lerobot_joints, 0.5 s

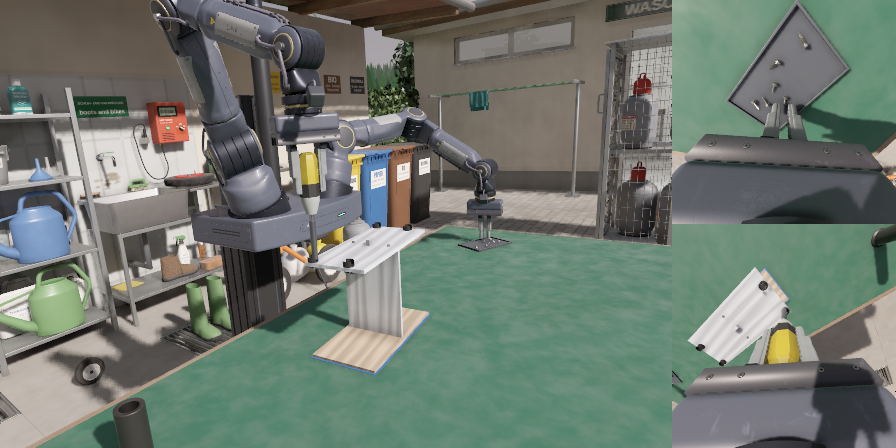R joints 30 15 22 98 -28 67 32, 425 -344 333, 0 0 -100, -49 -87 0, 33. L joints 71 66 49 78 101 -58 -77, 426 531 27, -1 3 -100, -98 -20 0, 10. Torso joints 595. Base. Camera 929 -908 436, -61 76 -23, 79 61 -7
{"right_j1.pos": 30.0, "right_j2.pos": 15.1, "right_j3.pos": 22.2, "right_j4.pos": 98.2, "right_j5.pos": -28.0, "right_j6.pos": 67.2, "right_j7.pos": 31.7, "right_grip.pos": 30, "left_j1.pos": 70.6, "left_j2.pos": 65.9, "left_j3.pos": 49.2, "left_j4.pos": 78.1, "left_j5.pos": 101.5, "left_j6.pos": -58.5, "left_j7.pos": -77.2, "left_grip.pos": 9, "t1.pos": 595.3, "forward.pos": 0.0, "left.pos": 0.0, "turn_left.pos": 0.0}

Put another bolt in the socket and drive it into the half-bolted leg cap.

{"right_j1.pos": 30.2, "right_j2.pos": 15.2, "right_j3.pos": 22.2, "right_j4.pos": 98.3, "right_j5.pos": -27.8, "right_j6.pos": 66.9, "right_j7.pos": 31.6, "right_grip.pos": 0, "left_j1.pos": 70.3, "left_j2.pos": 67.4, "left_j3.pos": 48.5, "left_j4.pos": 76.8, "left_j5.pos": 100.8, "left_j6.pos": -57.6, "left_j7.pos": -77.4, "left_grip.pos": 9, "t1.pos": 595.2, "forward.pos": 0.0, "left.pos": 0.0, "turn_left.pos": 0.0}
